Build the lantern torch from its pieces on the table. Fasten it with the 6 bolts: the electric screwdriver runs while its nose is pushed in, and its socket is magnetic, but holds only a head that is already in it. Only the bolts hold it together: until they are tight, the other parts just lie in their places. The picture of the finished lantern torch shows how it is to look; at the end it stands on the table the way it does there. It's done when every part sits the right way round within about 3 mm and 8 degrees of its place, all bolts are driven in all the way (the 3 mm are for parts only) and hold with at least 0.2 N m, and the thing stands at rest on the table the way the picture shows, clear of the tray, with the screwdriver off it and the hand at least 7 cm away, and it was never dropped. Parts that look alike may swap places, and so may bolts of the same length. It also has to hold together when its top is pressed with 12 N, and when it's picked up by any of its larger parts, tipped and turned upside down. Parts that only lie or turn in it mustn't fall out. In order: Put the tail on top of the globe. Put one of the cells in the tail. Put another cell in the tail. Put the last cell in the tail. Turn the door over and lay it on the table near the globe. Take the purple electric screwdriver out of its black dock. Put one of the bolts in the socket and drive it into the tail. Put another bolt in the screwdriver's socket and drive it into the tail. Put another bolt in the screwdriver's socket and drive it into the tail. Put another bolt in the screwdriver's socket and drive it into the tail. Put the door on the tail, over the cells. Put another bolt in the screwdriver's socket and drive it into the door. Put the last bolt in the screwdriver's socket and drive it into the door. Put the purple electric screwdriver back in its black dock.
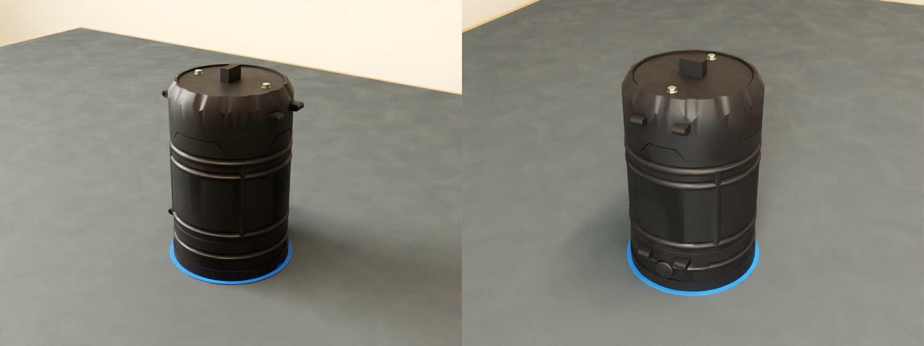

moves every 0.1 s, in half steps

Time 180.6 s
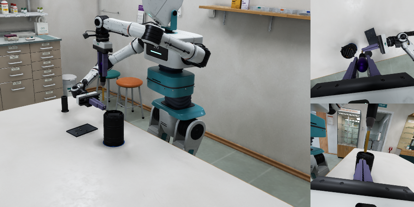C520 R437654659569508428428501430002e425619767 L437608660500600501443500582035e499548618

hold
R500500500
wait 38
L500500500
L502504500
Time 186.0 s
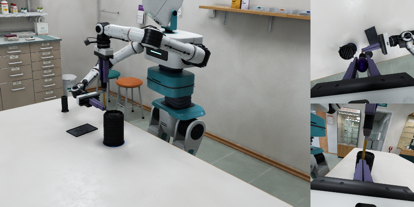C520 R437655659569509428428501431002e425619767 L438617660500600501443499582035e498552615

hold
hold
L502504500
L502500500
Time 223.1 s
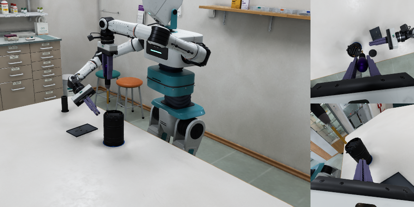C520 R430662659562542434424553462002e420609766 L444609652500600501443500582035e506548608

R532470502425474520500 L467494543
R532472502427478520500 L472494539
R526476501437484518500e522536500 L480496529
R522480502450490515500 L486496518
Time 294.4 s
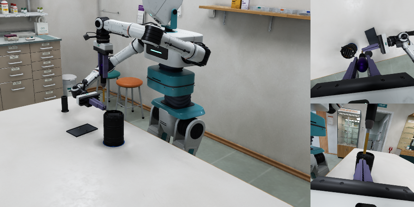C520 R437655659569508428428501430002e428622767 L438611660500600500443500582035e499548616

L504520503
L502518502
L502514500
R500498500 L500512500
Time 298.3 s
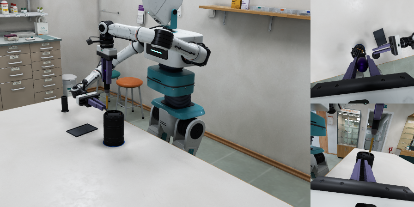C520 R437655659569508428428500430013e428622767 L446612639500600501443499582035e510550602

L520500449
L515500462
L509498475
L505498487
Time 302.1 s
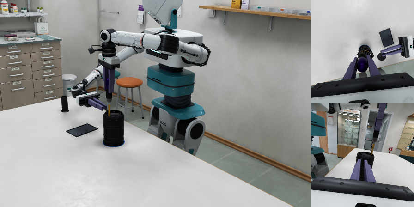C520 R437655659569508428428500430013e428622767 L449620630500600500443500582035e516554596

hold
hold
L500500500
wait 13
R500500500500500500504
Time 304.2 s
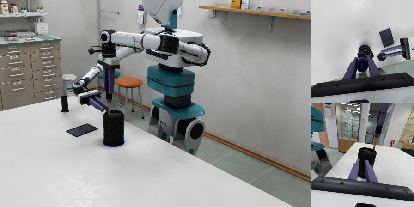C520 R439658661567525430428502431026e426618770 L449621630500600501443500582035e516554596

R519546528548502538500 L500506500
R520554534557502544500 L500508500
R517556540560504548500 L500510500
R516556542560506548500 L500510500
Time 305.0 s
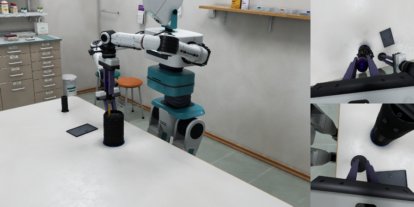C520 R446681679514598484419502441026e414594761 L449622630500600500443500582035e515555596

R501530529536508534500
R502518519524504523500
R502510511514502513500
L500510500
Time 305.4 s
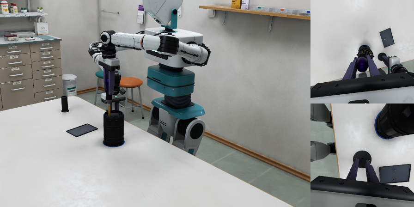C520 R446684683498600499417498444026e415594747 L449622630500600500443500582035e515555596

hold
hold
hold
hold
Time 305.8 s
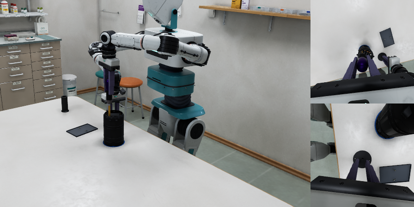C520 R446684683498600499417498444026e415594747 L449622630500600500443500582035e515555596

L500510500
hold
hold
hold
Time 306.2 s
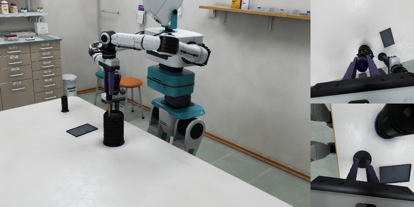C520 R446684683498600499417498444026e415594747 L449622630500600500443500582035e515555596

hold
L500510500
hold
hold
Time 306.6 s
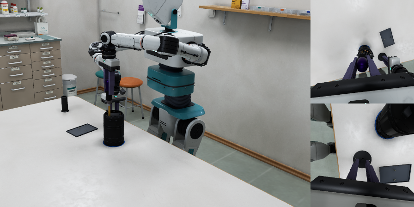C520 R446684683499600499417498444026e415594747 L449623630500600500443500582035e515555596

L500510500
hold
L500510500
hold
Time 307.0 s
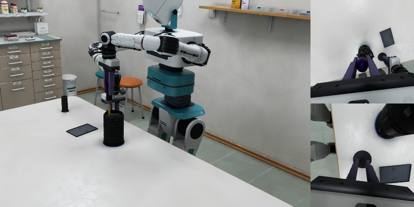C520 R446684683499600499417498444026e415594747 L449623630500600500443500582035e515555596

L500510500
hold
L500510500
hold
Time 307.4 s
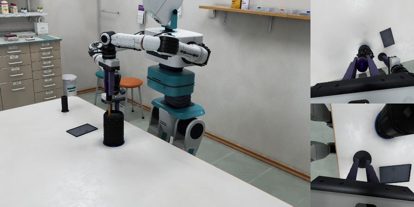C520 R446684683498600499417498444026e415594747 L449623630500600500443500582035e515555596

L500510500
hold
L500510500
hold
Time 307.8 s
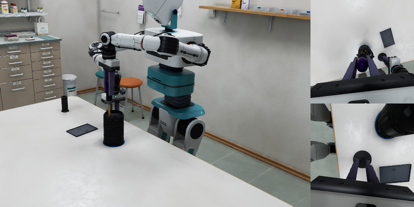C520 R446684683498600499417498444026e415594747 L449623630500600500442500581035e515555595

L500510500
L500512500
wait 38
L500510500
L500508500
L500504500
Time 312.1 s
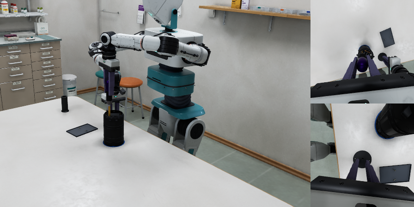C520 R446684683499600499417498444026e415594747 L449623630500600500443500582035e515555595

L500496500
L500488500
L500476498
L500458498
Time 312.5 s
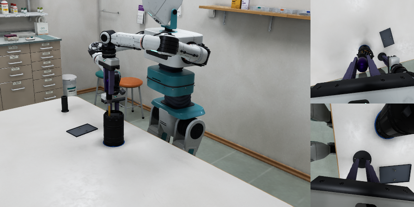C520 R446685683499600499417498444026e415594747 L449620630500600501443499582035e516554596

L505452495
L509454485
L520462469
L533470454
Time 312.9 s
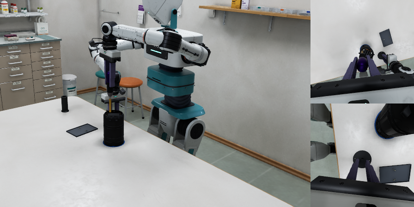C520 R446684683499600499417498444026e415594747 L451611626500600500443500582035e519551595

L547480436e559494471
Re499494496 L556488423
R500504500 L559494418
R500512500 L559496416
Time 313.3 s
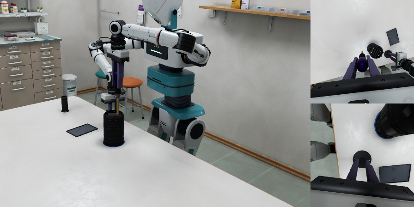C520 R446685683498600499417498444026e414593746 L463608610499600501443499582035e534551587

R500520500 L559500418
R500524500 L558502420
R500524500 L553504425
R500522500 L545506433e551510489
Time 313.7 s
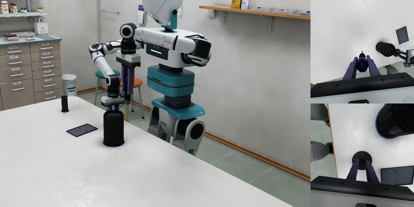C520 R446690683499600499417498444026e415596746 L476609591500600501443499582035e549556582

R500516500 L534506452
R500508500 L522502470
L511500486
hold
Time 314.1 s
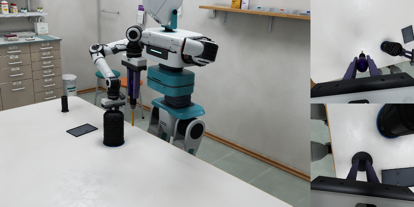C520 R446692683499600499417498444026e415597746 L481610584500600500443500582035e554557581

hold
hold
hold
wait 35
R500500500500500500474
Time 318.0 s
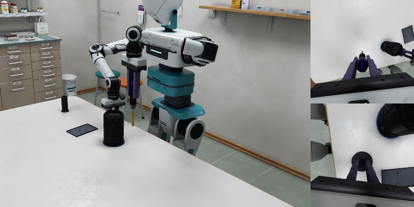C520 R446692683499600499417498444026e415597746 L481610584500600500443500582035e554557581

hold
hold
hold
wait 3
R500496500
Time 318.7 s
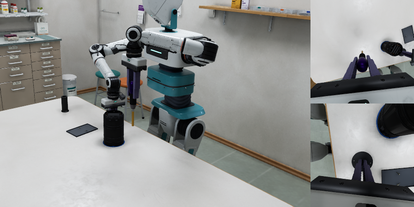C520 R446692683499600499417498444007e415597746 L481610584500600500443500582035e554557581

R500488500
R500474500
R500460500500498500500
R500442498500494500500
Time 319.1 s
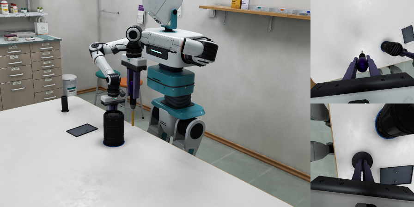C520 R446686683498600499418498443007e415594746 L481610584500600500443500582035e554557581

R499428494500492500500
R500418492502492500500
R500412488502488500500
R502410480502484498500
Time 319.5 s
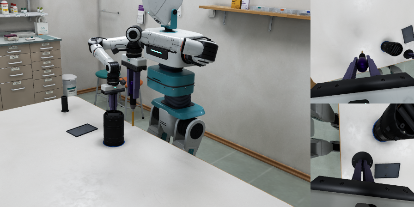C520 R446668680498600499422498437007e413585746 L481610584500600500443500582035e554557581

R501412474502480498500
R501416464500476500500
R501422453500470500500e508454461
R499432443500466500500 Le502498500
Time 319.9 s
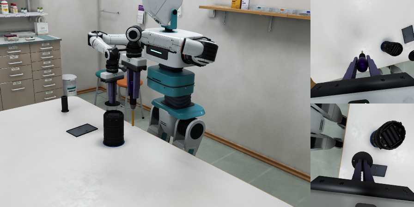C520 R446649672499600499435499424007e414575740 L481610584500600500443500582035e554558581

R497440432500462500500 L500498500
R496456424500456500500
R498472418500452500500
R496486416498450502500
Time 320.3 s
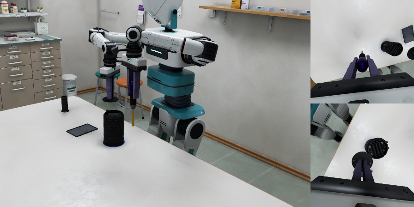C520 R446639655500600500464500407007e418570725 L481610584500600500443500582035e554557581

R498500418498450502500
R497510430498454502500
R498512445498462502500
R499512463498472502500
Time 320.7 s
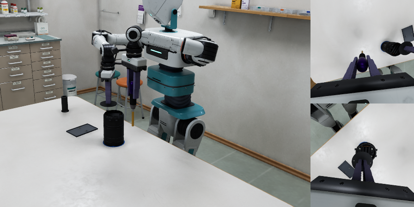C520 R446640640500600499498499400007e425571712 L481610584500600500443500582035e554557581

R498508479498482500500
R498504491498492500500
hold
hold
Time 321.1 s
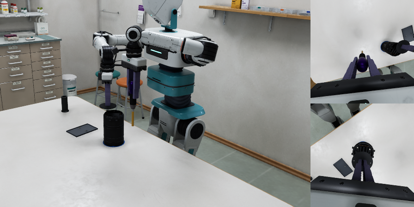C520 R445641637500600498506498400007e427572710 L481610584500600500443500582035e554557581

R500500500
hold
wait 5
R504504501502498500500
R508508500
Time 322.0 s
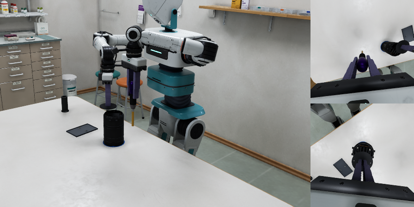C520 R446642637500600499507499400007e427572710 L481610584500600500443500582035e554557581

R514514501
R520518502500500502500
R522520502
R522520502
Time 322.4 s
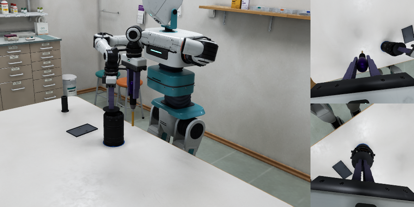C520 R450646637499600499507499400007e428574709 L481610584500600500443500582035e554557581

R518520501502500500500
R512518500
R506516499
R500512500
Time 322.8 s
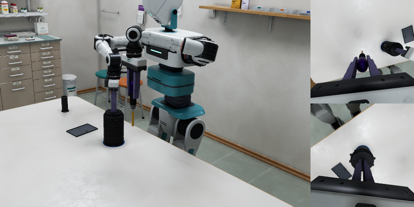C520 R453650637499600500507500400007e429576707 L481610584500600500443500582035e554557581

R500508502
R500506502
R500504500
hold
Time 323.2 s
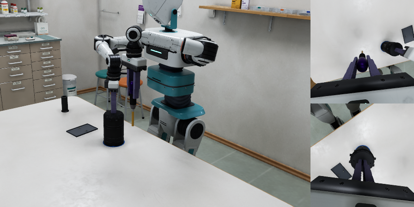C520 R452651637499600500507500400007e428577707 L481610584500600500443500582035e554557581

R500502500
hold
hold
R498504500
hold
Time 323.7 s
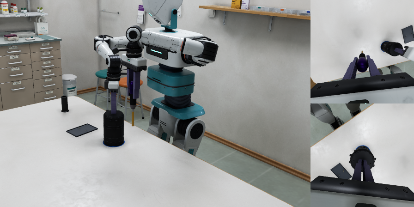C520 R453652637499600500507500400007e429577707 L481610584500600500443500582035e554557581

R498504500
hold
R498504500
hold
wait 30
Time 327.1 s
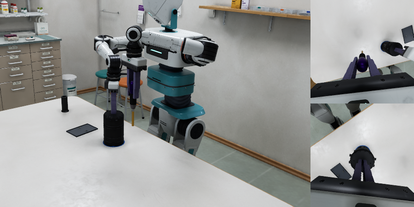C520 R452652637499600500507500400007e428577707 L481610584500600500443500582035e554557581

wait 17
R498504500500500502517
hold
hold
hold
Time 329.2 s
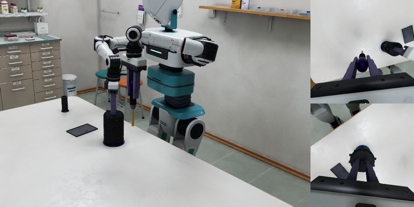C520 R452652637498600500507500400024e428578707 L481610584500600500443500582035e554557581

R502498500
R502494500
R500488500
R500480500
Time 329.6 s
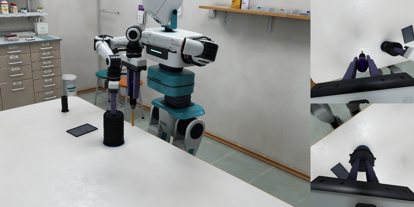C520 R452651637498600500507500400024e428577707 L481610584500600500443500582035e554557581

R500470502500500500496
R497458504500496500500
R491452506500490500493
R479454514500484500500
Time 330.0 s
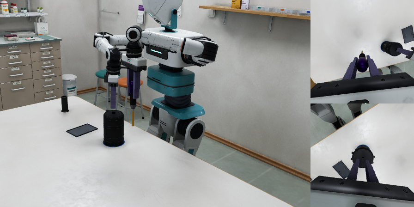C520 R451643638498600500511500401024e428573709 L481610584500600500443500582035e554557581

R465462522500476500490
R452478529500470498500
R442498536500466498500
R435520540500464500500
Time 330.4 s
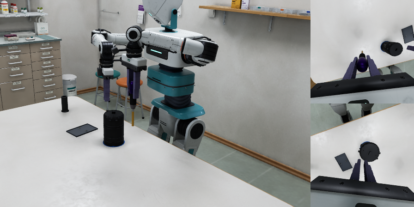C520 R441637644499600499533499405014e422571717 L481610584500600500443500582035e554557581

R432538544500464502497
R433548542500466500500
R435556540500468500500
R437560539500468500500
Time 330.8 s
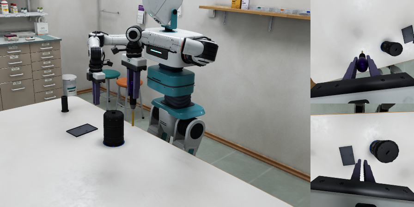C520 R427648653499600498556499417011e417576729 L481610584500600500443500582035e554557581

R438562537500470502500
R440564537500472502500
R444566536498472500500
R445570534498470502500
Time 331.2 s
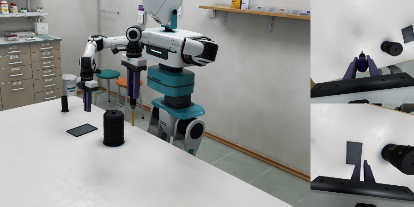C520 R414662661500600497574498433011e414583738 L481610584500600500443500582035e554557581

R447570533500470502500
R451570531500472502500
R458568529500472502500
R465558522500476502500
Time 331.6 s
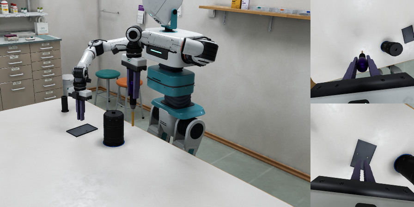C520 R403678669500600497587498451011e414590742 L481610584500600500443500582035e554557581

R475544515498480502500
R486532510498486502500
R491520506500492500500
hold
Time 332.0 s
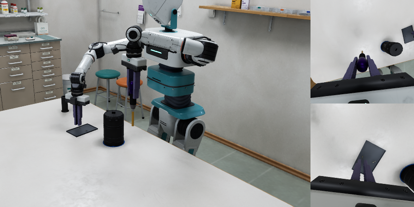C520 R399686671500600496592498461011e415594743 L481610584500600500443500582035e554557581

R500502500
hold
hold
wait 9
R500502500500498500500
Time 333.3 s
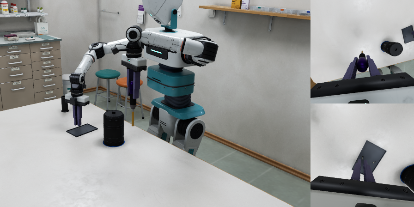C520 R399686671500600496592498461011e415594743 L481610584500600500443500582035e554557581

R500506500500494500500
R500512498500490500500
R502518498500488500500
R504518499500488500500e500494492
